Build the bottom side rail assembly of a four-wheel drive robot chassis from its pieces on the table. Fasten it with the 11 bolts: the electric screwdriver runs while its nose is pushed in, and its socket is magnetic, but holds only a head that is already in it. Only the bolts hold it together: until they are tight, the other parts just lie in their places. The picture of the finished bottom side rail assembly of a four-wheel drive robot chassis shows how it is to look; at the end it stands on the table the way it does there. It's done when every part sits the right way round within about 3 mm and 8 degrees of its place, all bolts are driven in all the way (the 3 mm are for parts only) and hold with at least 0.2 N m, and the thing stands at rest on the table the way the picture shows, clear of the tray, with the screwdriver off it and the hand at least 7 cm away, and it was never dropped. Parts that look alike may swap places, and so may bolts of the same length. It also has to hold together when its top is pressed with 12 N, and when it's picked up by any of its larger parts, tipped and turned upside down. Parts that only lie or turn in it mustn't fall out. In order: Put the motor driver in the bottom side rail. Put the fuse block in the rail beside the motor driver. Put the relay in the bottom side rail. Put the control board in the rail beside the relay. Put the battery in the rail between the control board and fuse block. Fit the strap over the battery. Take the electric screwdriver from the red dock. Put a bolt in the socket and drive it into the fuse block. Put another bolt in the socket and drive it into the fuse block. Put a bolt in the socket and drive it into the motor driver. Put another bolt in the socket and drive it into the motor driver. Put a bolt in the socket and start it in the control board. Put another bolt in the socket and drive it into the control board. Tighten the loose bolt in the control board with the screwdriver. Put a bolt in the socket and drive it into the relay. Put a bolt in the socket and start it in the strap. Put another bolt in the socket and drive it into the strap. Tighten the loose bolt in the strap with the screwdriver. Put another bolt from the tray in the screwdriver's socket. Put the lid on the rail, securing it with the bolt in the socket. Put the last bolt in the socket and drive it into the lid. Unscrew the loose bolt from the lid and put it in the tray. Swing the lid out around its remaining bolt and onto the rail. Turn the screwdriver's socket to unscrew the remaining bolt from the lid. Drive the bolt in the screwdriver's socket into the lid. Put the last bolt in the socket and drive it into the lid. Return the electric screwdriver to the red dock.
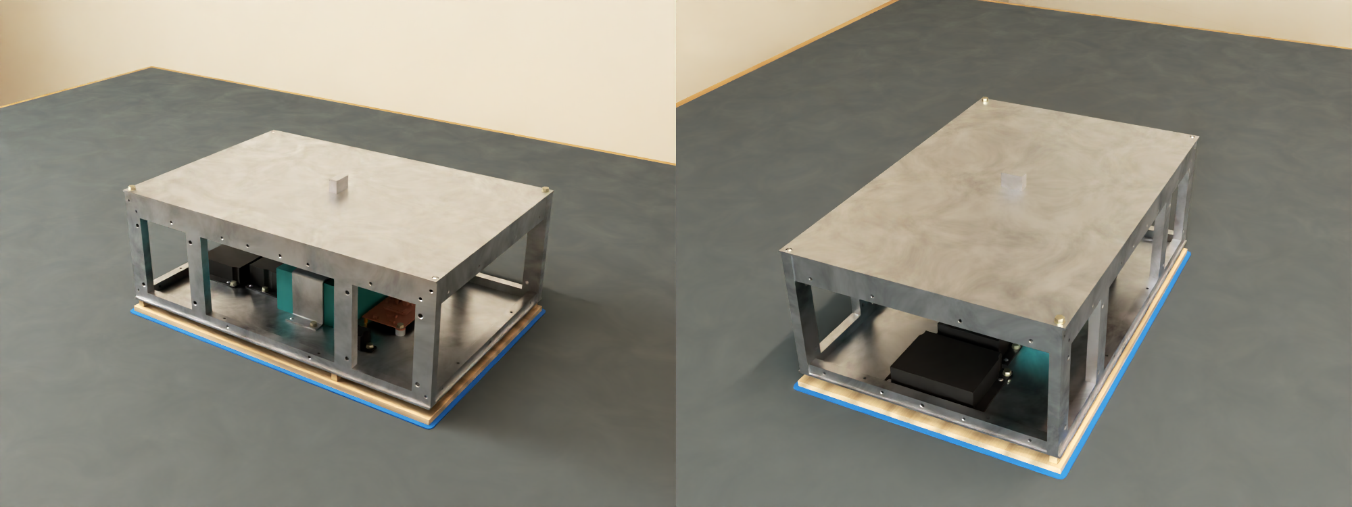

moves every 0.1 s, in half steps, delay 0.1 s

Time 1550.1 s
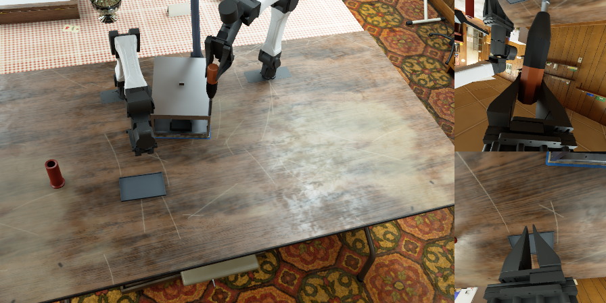C551 R452808498497600499596503528011 L511753528467532411594499465034

hold
hold
hold
hold
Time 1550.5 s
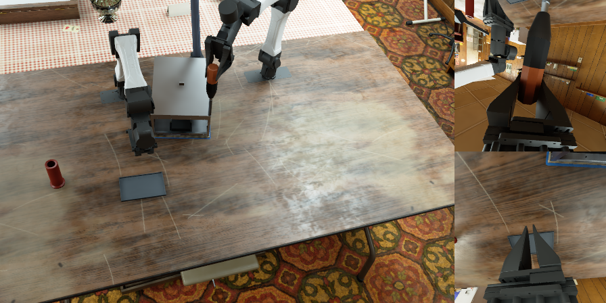C551 R452808498497600499596503528011 L511753528467532411594499465034

hold
hold
hold
hold
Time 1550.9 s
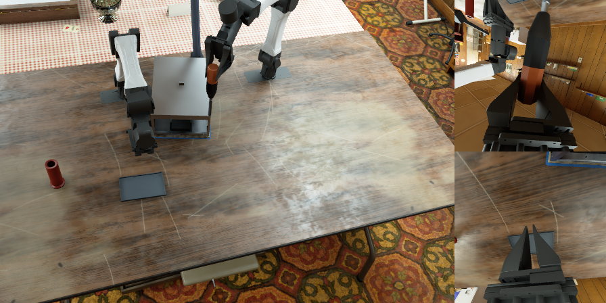C551 R452808498497600499596503528011 L511753528467532411594499465034

hold
hold
hold
hold
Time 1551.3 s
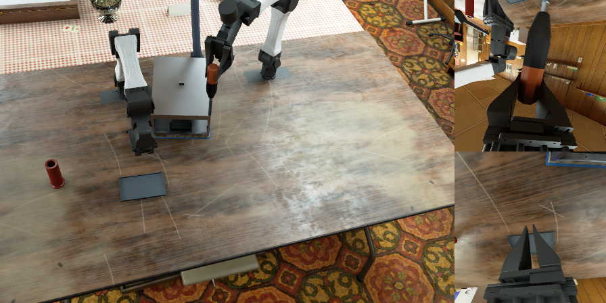C551 R452808498497600499596503528011 L511753528467532411594499465034

hold
hold
hold
hold
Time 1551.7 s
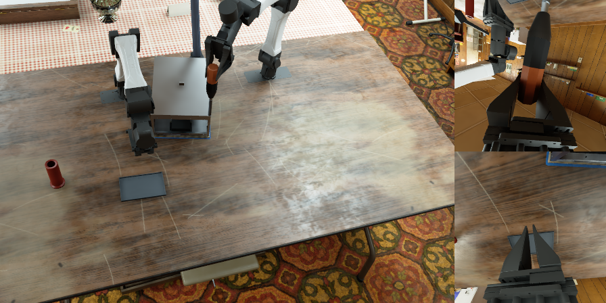C551 R452808498497600499596503528011 L511753528467532411594499465034

hold
hold
hold
hold
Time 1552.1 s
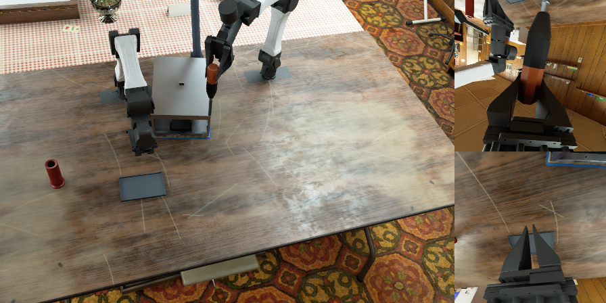C551 R452808498497600499596503528011 L511753528467532411594499465034

hold
hold
hold
hold
